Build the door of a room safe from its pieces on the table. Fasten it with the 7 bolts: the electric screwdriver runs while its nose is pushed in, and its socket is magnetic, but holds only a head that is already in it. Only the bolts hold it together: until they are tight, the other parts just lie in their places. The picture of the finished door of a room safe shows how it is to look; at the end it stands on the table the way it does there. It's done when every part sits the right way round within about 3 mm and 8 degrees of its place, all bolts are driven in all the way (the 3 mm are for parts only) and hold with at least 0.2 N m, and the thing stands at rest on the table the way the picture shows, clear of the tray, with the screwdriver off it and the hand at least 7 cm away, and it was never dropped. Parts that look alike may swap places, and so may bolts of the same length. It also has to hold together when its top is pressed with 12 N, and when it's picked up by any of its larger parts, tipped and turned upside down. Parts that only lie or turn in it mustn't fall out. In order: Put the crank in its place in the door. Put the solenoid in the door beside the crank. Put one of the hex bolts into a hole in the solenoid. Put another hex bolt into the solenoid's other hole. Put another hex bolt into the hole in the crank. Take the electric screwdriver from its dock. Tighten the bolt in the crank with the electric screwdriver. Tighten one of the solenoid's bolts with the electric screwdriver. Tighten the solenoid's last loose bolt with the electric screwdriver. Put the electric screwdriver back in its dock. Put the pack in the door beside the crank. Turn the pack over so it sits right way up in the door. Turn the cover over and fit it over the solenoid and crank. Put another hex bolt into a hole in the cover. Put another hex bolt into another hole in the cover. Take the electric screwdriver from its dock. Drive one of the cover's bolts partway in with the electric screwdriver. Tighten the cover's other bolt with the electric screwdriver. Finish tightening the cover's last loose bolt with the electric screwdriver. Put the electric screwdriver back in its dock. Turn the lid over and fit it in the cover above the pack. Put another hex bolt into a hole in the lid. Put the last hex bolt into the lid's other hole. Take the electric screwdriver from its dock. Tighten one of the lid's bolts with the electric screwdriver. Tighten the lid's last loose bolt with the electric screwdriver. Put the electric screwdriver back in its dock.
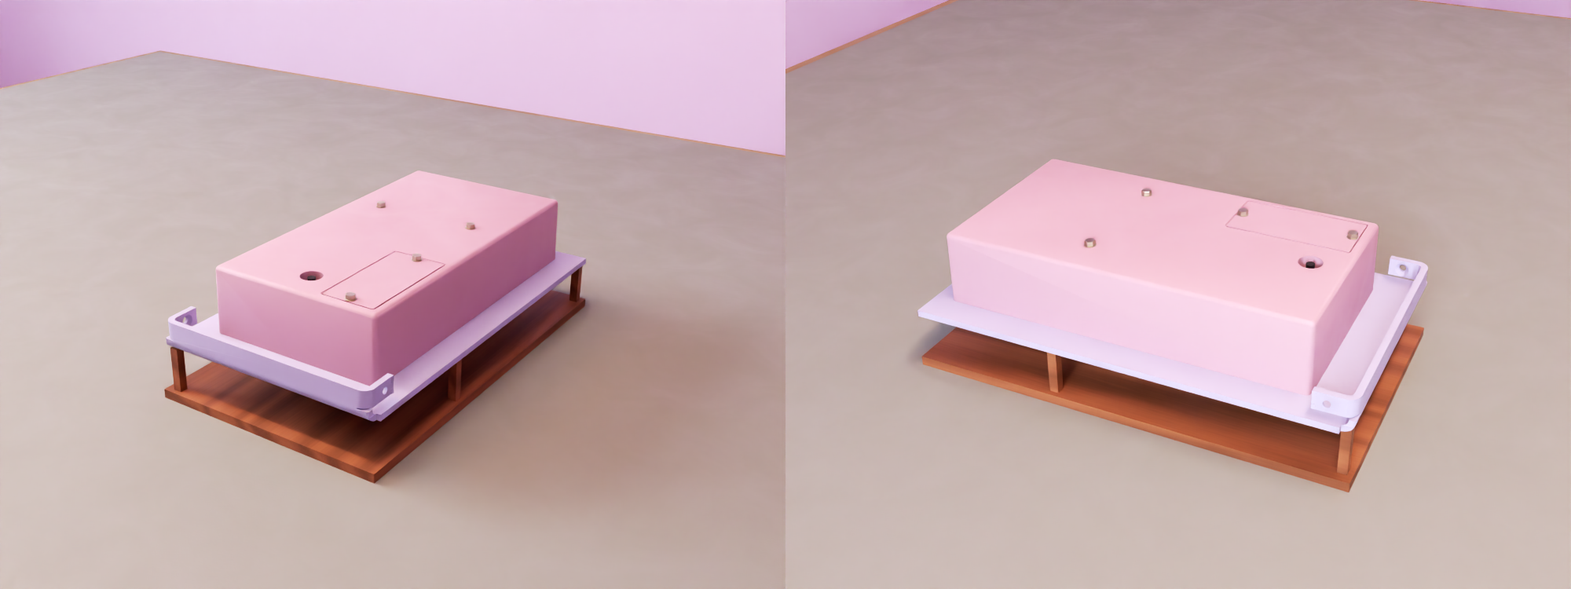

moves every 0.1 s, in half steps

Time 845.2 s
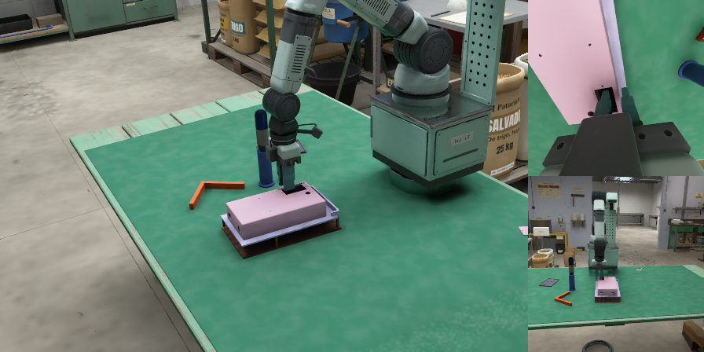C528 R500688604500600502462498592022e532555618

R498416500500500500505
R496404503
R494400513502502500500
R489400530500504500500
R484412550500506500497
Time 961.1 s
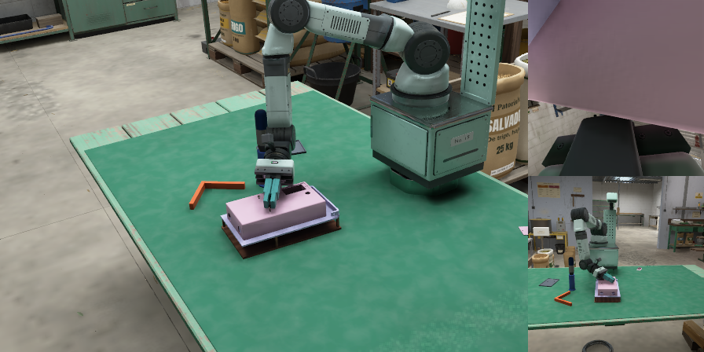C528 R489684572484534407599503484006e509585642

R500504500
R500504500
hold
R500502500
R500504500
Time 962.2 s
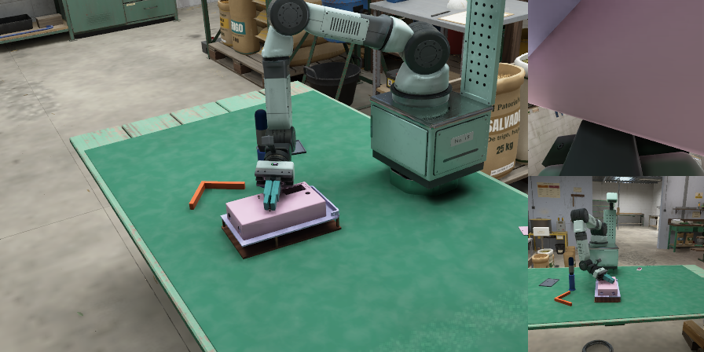C528 R489686572484534407599503484006e508586642

Re499504514
hold
hold
hold
hold
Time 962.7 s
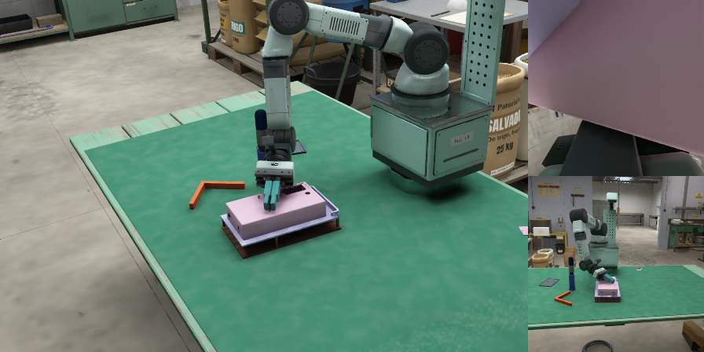C528 R489686572484534407599503484006e508587644

hold
R500500500500500500514
R500500500500500500508
hold
hold
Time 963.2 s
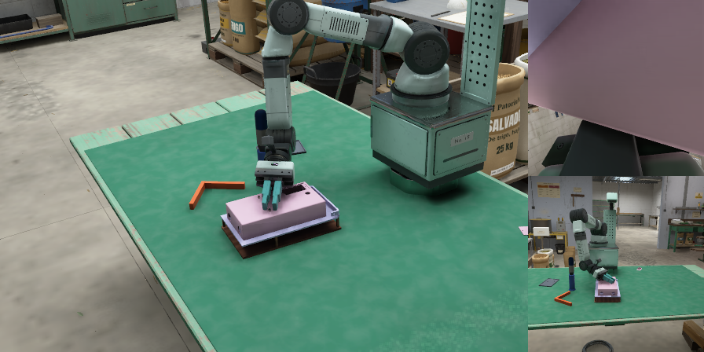C528 R489686572484534407599503484014e508587644

hold
hold
hold
hold
hold
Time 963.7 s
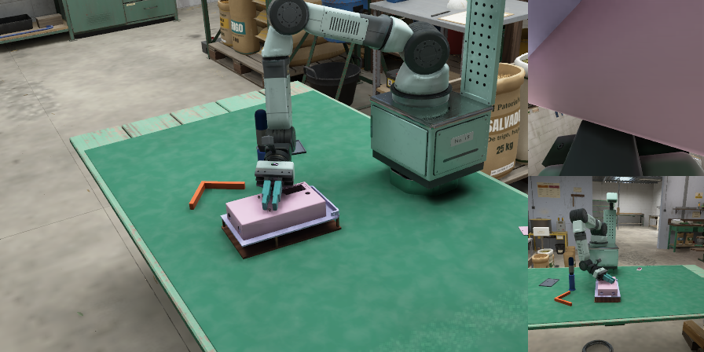C528 R489686572484534407599503484014e508587644

hold
hold
hold
hold
hold
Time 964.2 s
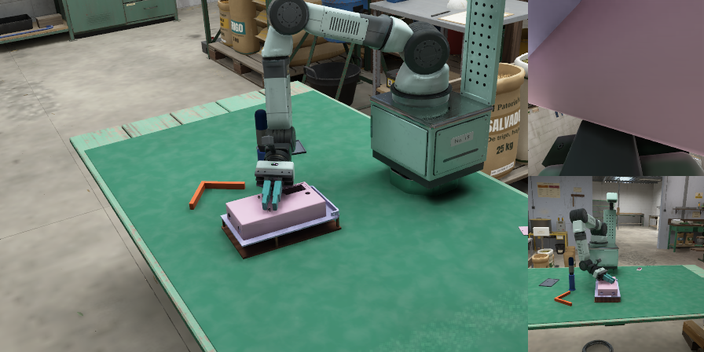C528 R489686572484534407599503484014e508587644

hold
hold
hold
hold
hold
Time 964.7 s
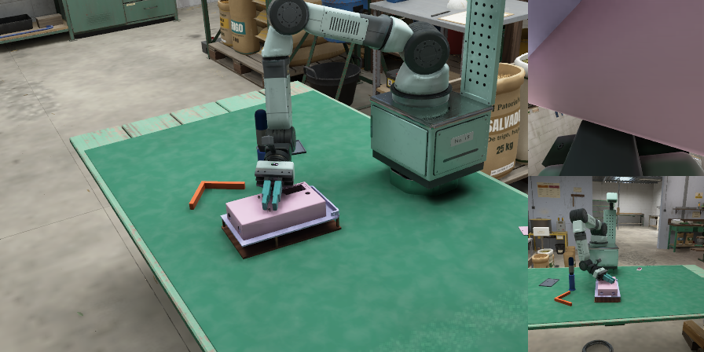C528 R489686572484534407599503484014e508587644

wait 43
R500498500
R500484502
R501466504
R501446506
R500430510502500502540
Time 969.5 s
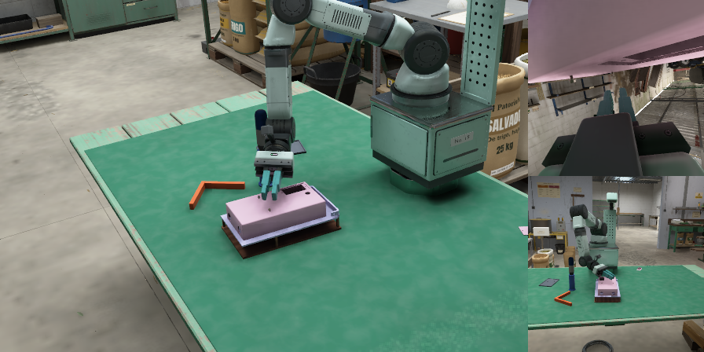C528 R489677574483534407599503484014e511580644

R499424527512496500540
R496428547522490498540
R493444572534486498540
R494468590542484497540
R492476603548482497527
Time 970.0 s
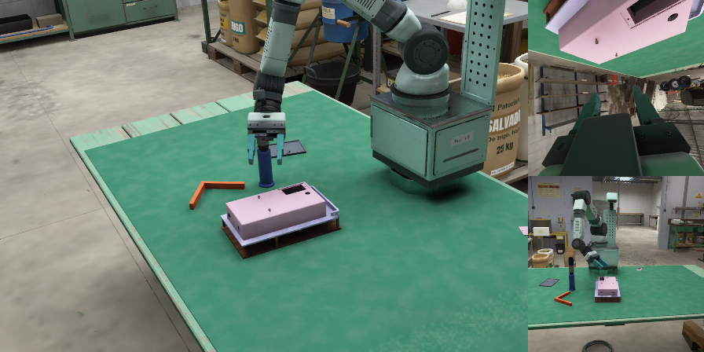C528 R488662591493558419600505495067e525556646

R495480609551480499500
R493480611553480501500
R493478611553480501500
R493476609553480503500
R494474605552482505500
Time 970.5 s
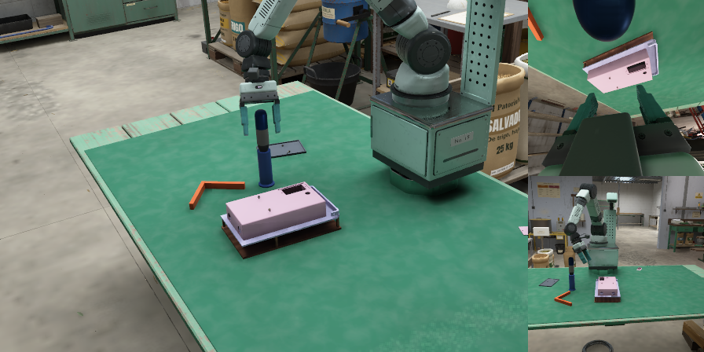C528 R487656620503589454599504515072e538544640

R495470598550484505500
R496464594546484506500
R497468588541484505500
R496478580540486505500
R495514564534490506500
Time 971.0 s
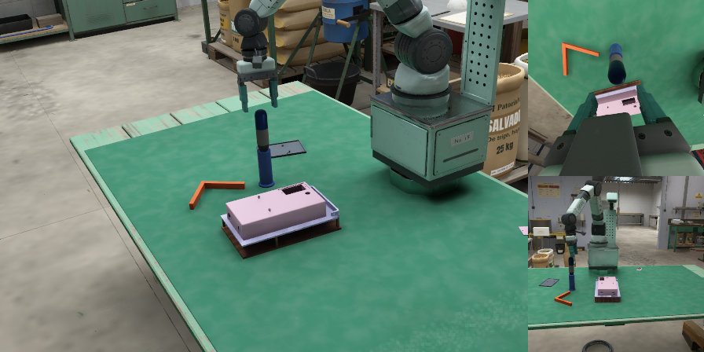C528 R486649643501600491596502529072e546538635

R498556547523492506500
R499578527514496501500
R499574508
R500560500
R502550500
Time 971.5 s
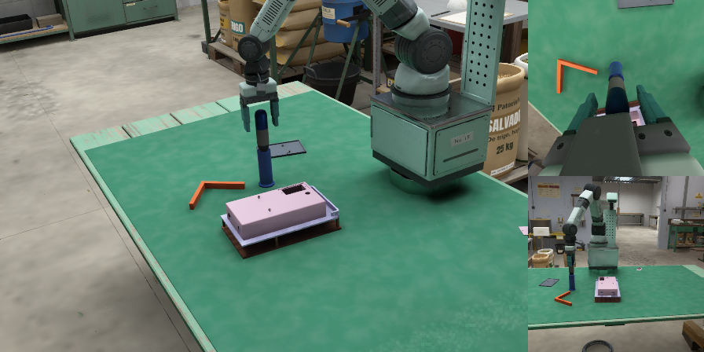C528 R485665648500600500595500531072e537545632

R502536500
R500526502
R500514500
R500504500500500500460
R500500500500500500460
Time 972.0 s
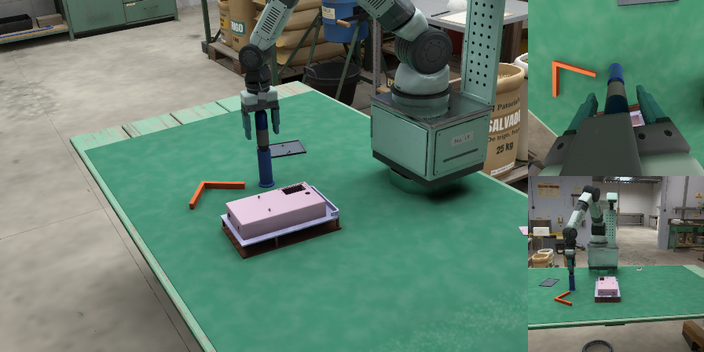C528 R486671648500600500595500531064e534548633

R500500500500500500460
R500500500500500500460
R500498500500500500460
R500498500500500500490
R500498500500500500490
R500498500500500500490
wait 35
R500484500
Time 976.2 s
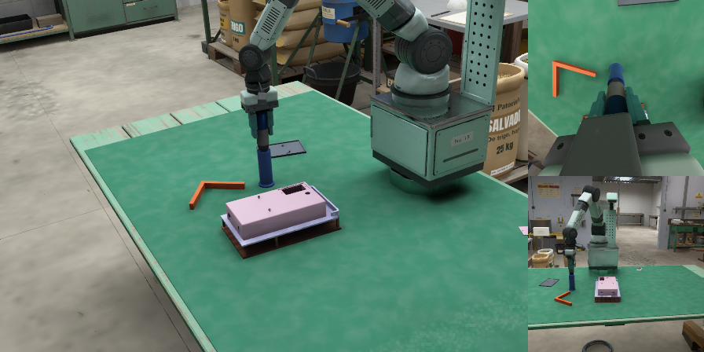C528 R486671648500600500595500531035e534548633

R500464500
R498438498
R498422498
R498412500
R500404502
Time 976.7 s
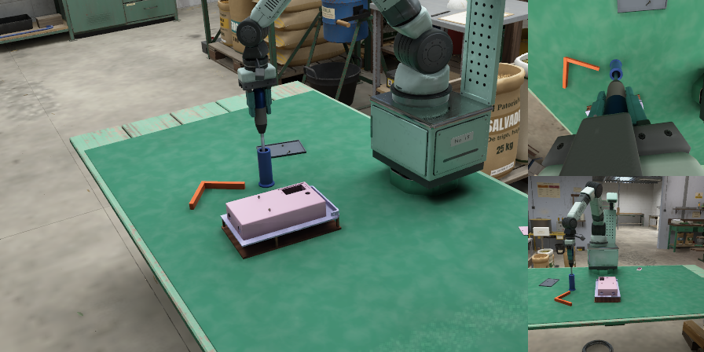C528 R485652648500600500595500531035e543541632

R499398496500496500500
R496402491500492500500
R494430479500480500500
R494464467500468500500
R492490455500456500500
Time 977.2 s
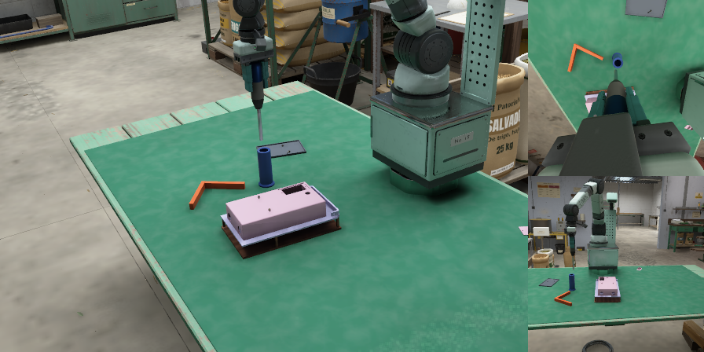C528 R484634643500600500588500548035e554534633

R490502445500450500500
R491508439500444500500
R492510432498438500500
R492508430498436500500
R491508428500436502500
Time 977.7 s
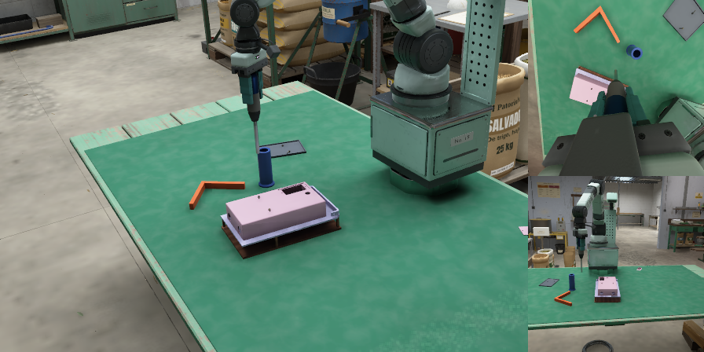C528 R482637627500600500554501584035e552536630

R493510426500436502500
R493510426500436500500
R493508428500436500500
R496506432500438500500
R496508432498440500500
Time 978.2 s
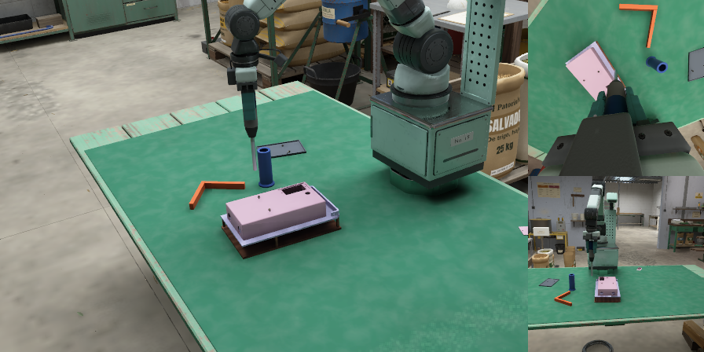C528 R480640605499600500491500600035e549539625

R497508438498446500500
R498506445500452500500
R499506451500458500500
R499506460500466502500
R500506467500474502500
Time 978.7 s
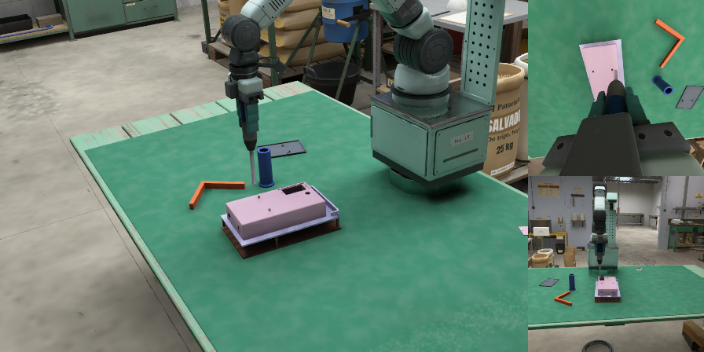C528 R480642592499600499453500588035e545542622

R500514476500480500500
R499522484498486500500
R501524492
R502522498500498500500
hold
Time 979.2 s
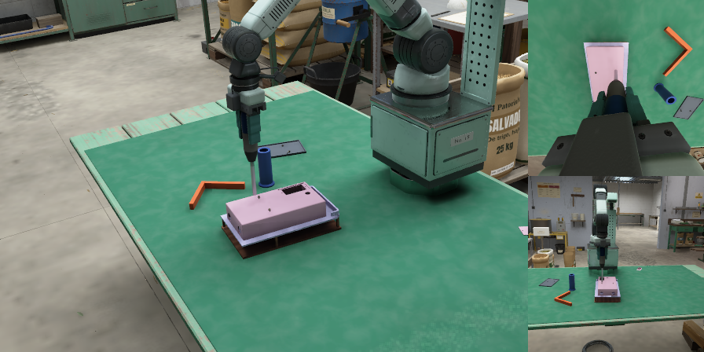C528 R480648589499600499445500584035e543545620

R500502500
hold
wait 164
R502498502500508500500
R505500503500520498500
R507502503502530498500
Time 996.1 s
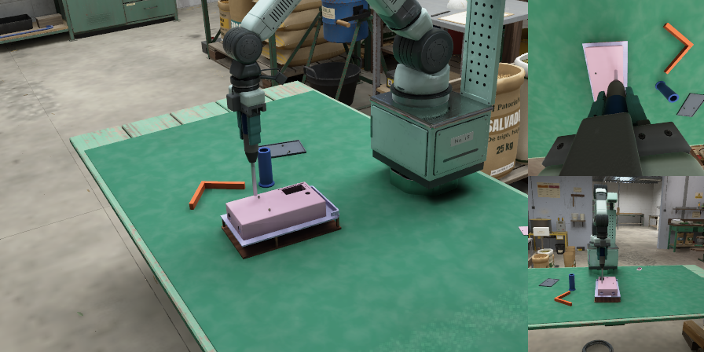C528 R480648589499600499451501587035e543545619

R507502503502532500500
R507502503500532500500
R507502503500530500500
R505500503500524500500
R502498502
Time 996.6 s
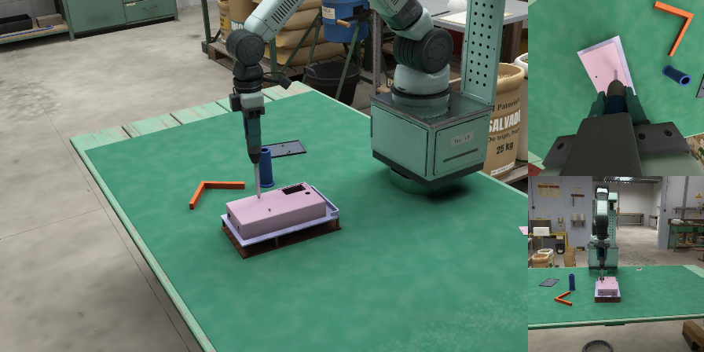C528 R482649590499600500477500597035e544545617

hold
hold
hold
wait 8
R498498500500500498500
hold
